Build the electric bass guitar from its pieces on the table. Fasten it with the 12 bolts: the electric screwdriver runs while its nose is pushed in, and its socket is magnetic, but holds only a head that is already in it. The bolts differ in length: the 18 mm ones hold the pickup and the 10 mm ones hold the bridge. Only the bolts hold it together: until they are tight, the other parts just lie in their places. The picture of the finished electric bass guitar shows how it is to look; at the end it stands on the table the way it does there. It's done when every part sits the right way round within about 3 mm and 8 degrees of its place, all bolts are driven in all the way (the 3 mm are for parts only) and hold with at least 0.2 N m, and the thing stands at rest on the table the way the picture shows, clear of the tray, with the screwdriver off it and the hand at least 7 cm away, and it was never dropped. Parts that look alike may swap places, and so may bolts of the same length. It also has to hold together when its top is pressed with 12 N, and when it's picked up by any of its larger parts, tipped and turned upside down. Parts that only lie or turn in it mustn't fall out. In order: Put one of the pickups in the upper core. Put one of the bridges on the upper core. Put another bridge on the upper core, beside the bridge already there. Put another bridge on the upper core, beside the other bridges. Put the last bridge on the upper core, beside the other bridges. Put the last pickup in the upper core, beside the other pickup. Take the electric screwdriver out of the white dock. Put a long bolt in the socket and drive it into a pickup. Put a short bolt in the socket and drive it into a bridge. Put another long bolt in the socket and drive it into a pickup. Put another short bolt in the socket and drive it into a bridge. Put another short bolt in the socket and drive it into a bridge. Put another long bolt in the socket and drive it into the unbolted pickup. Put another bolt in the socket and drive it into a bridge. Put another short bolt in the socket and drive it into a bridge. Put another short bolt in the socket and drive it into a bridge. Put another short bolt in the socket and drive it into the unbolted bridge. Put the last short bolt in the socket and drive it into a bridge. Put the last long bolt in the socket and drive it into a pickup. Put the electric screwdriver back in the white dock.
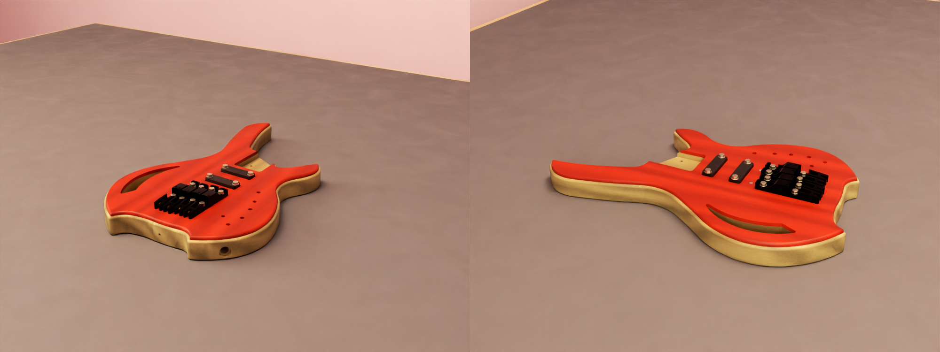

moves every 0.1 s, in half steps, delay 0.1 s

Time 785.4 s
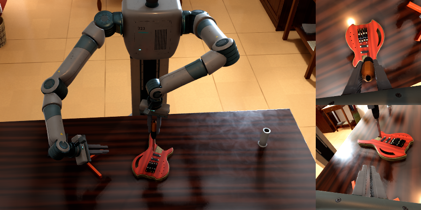C544 R447861545567556549530540413009e384808595 L503841556500600500403500525027e578742585

L503502505
hold
hold
L501496502
hold
hold
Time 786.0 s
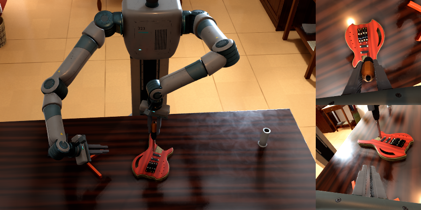C544 R447861545567556549530540413009e384808595 L503841556500600500403500525027e578742584

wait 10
R506498501498502500500
R527504500492504498500 L502500500
R556512499487508495500 L504504499
R590522496479512493500 L504506499
R615526494475516492500 L504506501
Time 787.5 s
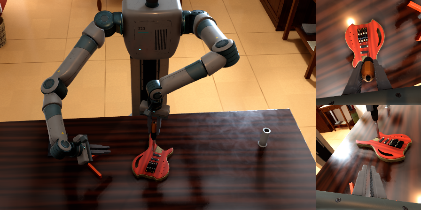C544 R452862544569557544528535411009e383810597 L503842556500600500403500525027e578743584

R630530491471520491500 L501504502
R637532489467520490500e510542519 L501504502
R638538491467522490500
R634544492467520490500
R613550495471518493500
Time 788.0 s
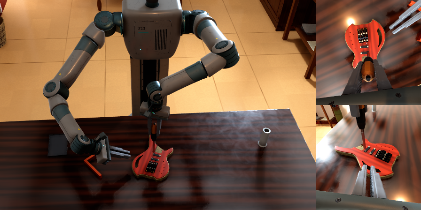C544 R479870542577560522517514403009e385819601 L503844556500600500403500525027e578744584

R588552495475516494500
R554544497483512496500
R529534501
R510520500
R506514501
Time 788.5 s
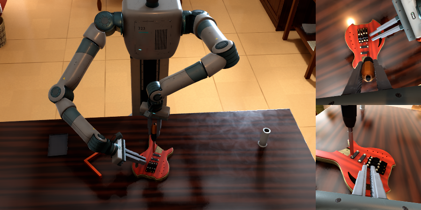C544 R493879541581559508509500400009e388826603 L503844556500600500403500525027e577744584

R504508501
hold
hold
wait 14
L501500502
L501504502
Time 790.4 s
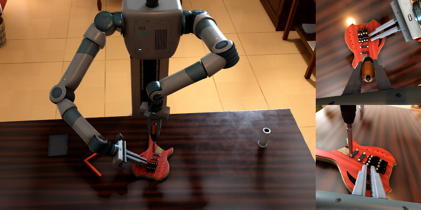C544 R494880541581559507509500400009e388827604 L503844556500600500403500525027e577744584

L503508503
L503506503
L502504500
hold
L500500498
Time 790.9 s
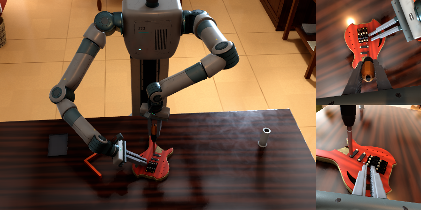C544 R494880541581559507509500400009e388827604 L503845556500600500403500525027e577745584

L502500500
L502500500
L502500500
hold
hold
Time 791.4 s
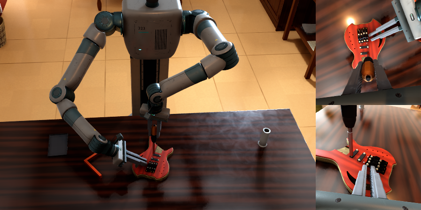C544 R494880541581559507509500400009e388827604 L503846556500600501403499525027e577746584

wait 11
L503498503
L503498505
L504498507
hold
L501498504
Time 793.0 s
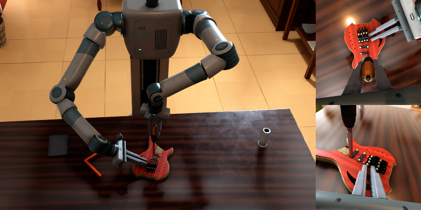C544 R494880541581559507509500400009e388827604 L503846556499600500403499525027e578745584

L498498501
L500498500
L504498501
L503498505
L500498506
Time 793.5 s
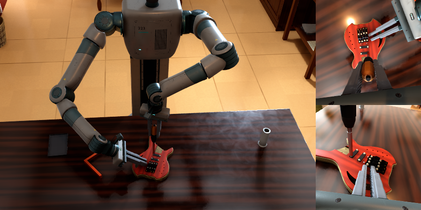C544 R494880541581558507509500400009e388827604 L503846556499600500403499525027e578745584

L499498504
L500498498
L502498499
L503500503
hold
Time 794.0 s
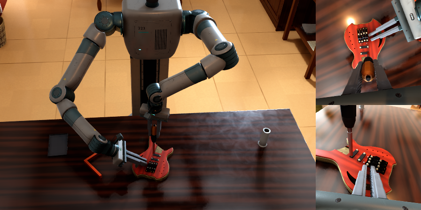C544 R494880541581559507509500400009e388827604 L503846556500600500403499525027e577746584

hold
hold
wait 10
L503498503
hold
L506498501
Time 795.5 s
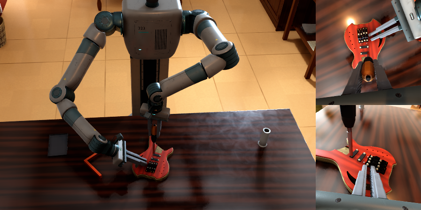C544 R494880541581559507509500400009e388827604 L503846556499600500403499525027e578745584

L506498501
hold
hold
hold
L502500500
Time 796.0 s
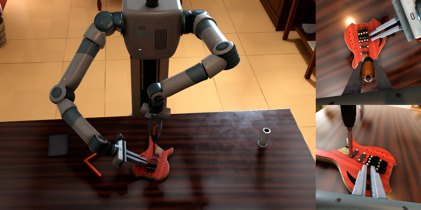C544 R494880541581559507509500400009e388827604 L504846556499600500403499525027e578746584

hold
hold
L503500503
hold
hold
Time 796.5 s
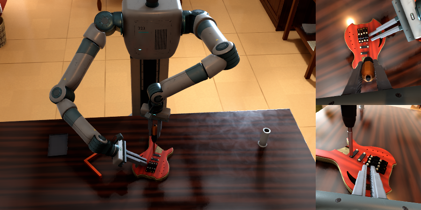C544 R494880541581559507509500400009e388827604 L503846556499600500403499525027e578746584

hold
hold
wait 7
L500498502
L497498503
L495498503
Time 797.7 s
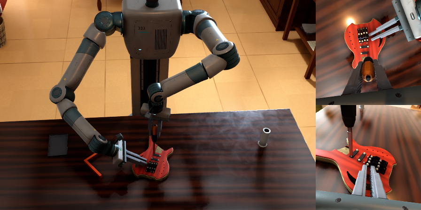C544 R494880541581559507509500400009e388827604 L503846556499600500403499525027e578746584

hold
L499498504
hold
hold
hold
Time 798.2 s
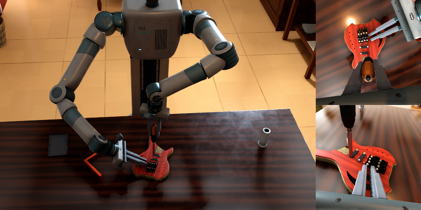C544 R494880541581559507509500400009e388827604 L503846556500600500403500525027e577745584

hold
hold
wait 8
L502498500
L504498501
L506498501
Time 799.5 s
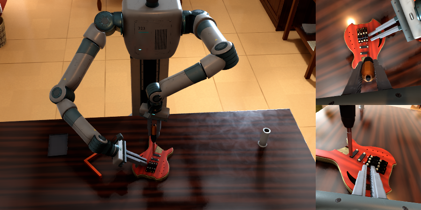C544 R494880541581559507509500400009e388827604 L503846556500600500403500525027e577745584

hold
L501498504
L500498502
L500498500
L502498499
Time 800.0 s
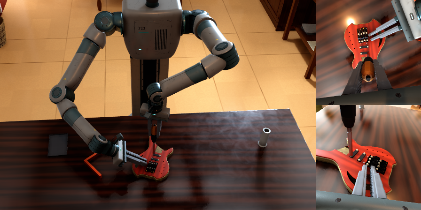C544 R494880541581559507509500400009e388827604 L503846556500600500403500525027e577745584

L503498503
L503498505
L501498502
hold
L502498500
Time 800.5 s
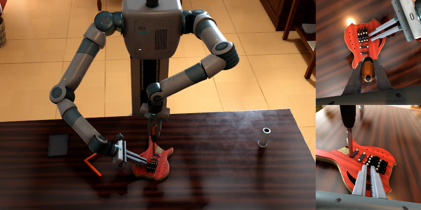C544 R494880541581559507509500400009e388827604 L503846556499600500403499525027e578746584

L504498501
hold
hold
L503498503
hold
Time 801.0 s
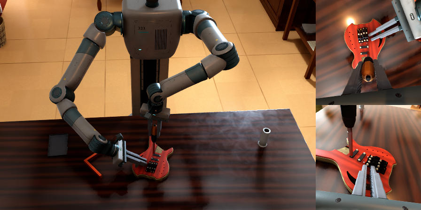C544 R494880541581559507509500400009e388827604 L503846556499600500403499525027e578746584

hold
hold
hold
hold
hold
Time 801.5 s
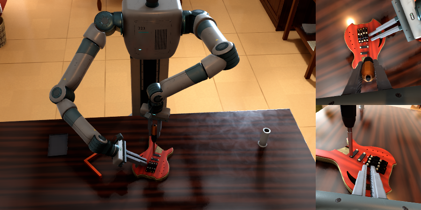C544 R494880541581559507509500400009e388827604 L503846556499600500403499525027e578746584

hold
L501496502
L501490502
hold
L503490503
L503494505
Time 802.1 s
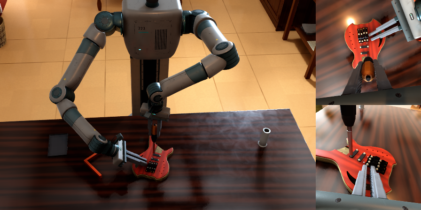C544 R494880541581559507509500400009e388827604 L503845556499600500403499525027e578745584

L503496505
L503498505
L501500504
L501502504
L501502504
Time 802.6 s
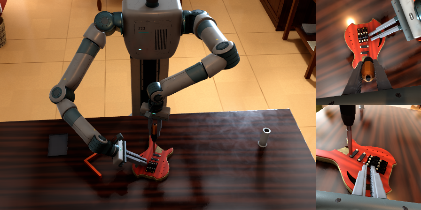C544 R494880541581559507509500400009e388827604 L503845556499600500403499525027e578745584

hold
hold
L503498503
hold
hold
hold
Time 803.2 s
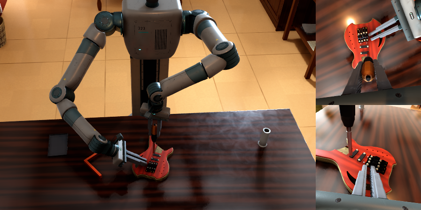C544 R494880541581559507509500400009e388827604 L503846557499600500403499525027e578745584

hold
hold
hold
hold
hold
hold
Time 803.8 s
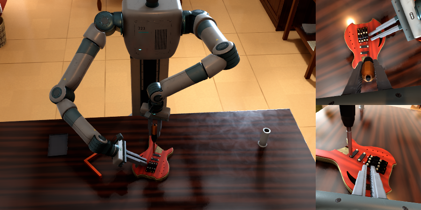C544 R494880541581559507509500400009e388827604 L503846557499600500403499525027e578745584

hold
hold
L502498500
L500498498
L499498498
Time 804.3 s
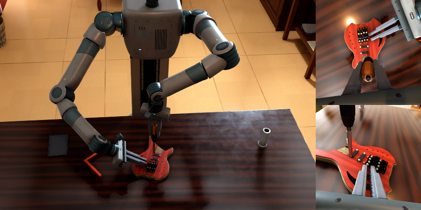C544 R494880541581559507509500400009e388827604 L503846556499600500403499525027e578746584

hold
L502496500
L503496503
L503496505
L501498504
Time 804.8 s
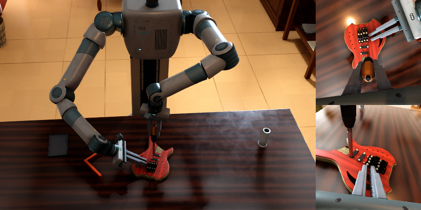C544 R494880541581559507509500400009e388827604 L503846556499600500403499525027e578746584

L500498500
L502498499
L503498503
hold
L501498504
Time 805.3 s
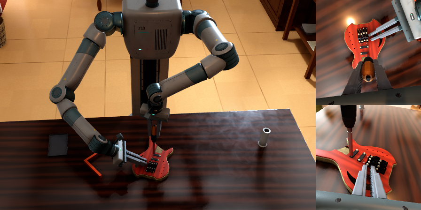C544 R494880541581559507509500400009e388827604 L503846556499600500403499525027e578746584

hold
L500498500
hold
hold
hold
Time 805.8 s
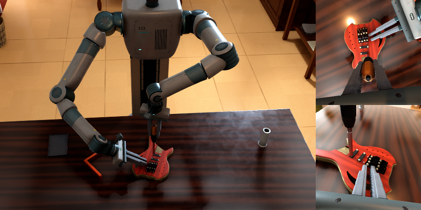C544 R494880541581559507509500400009e388827604 L503846556500600500403500525027e577746584

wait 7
L501500502
L503504503
L503506503
L503510503
L503510503
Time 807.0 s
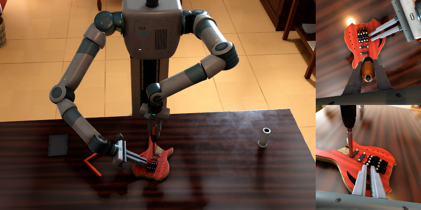C544 R494880541581559507509500400009e388827604 L503846556499600500403499525027e578746584

hold
hold
hold
hold
L501508502
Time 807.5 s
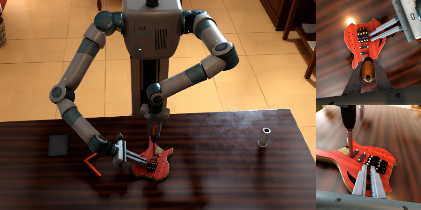C544 R494880541581559507509500400009e388827604 L503847556499600500403499525027e578746584

hold
hold
hold
hold
hold
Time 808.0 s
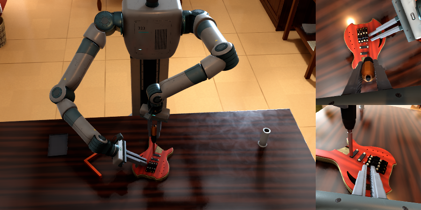C544 R494880541581559507509500400009e388827604 L503847556500600500403500525027e577747583

hold
L501508502
hold
hold
L503506503
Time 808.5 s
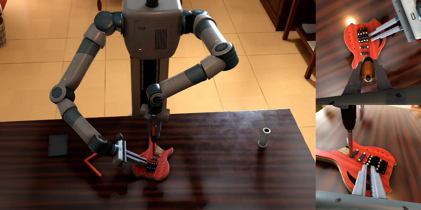C544 R494880541581559507509500400009e388827604 L503847556500600500403500525027e577747583

hold
L503508503
hold
hold
hold
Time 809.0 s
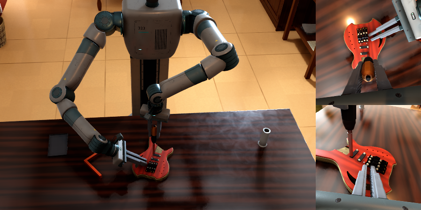C544 R494880541581559507509500400009e388827604 L503847556499600500403499525027e578747583

hold
hold
hold
L501508502
hold
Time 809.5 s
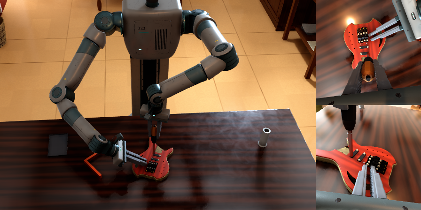C544 R494880541581559507509500400009e388827604 L503847556499600500403499525027e578747583

hold
L503508503
hold
L503508503
hold
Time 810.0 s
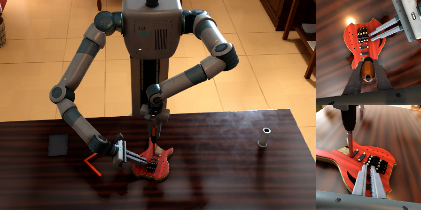C544 R494880541581559507509500400009e388827604 L503848556499600500403499525027e578747583

L503508503
hold
hold
L501508502
hold
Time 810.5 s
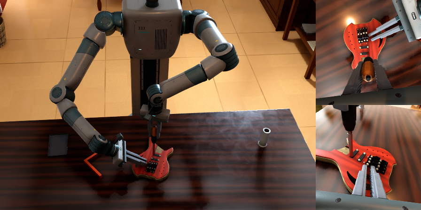C544 R494880541581559507509500400009e388827604 L503848556499600500403499525027e578747583

hold
hold
hold
hold
hold
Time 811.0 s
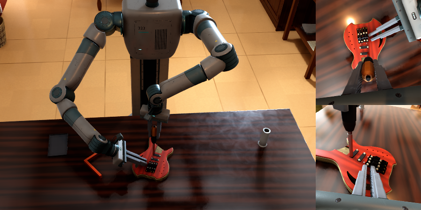C544 R494880541581559507509500400009e388827604 L503848556500600500403499525027e577747583

hold
hold
hold
hold
hold
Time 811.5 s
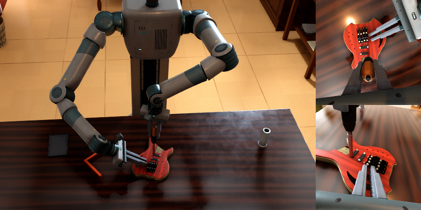C544 R494880541581559507509500400009e388827604 L503848556500600500403499525027e577747583

L503502503
L503496503
L503494503
L503496503
hold
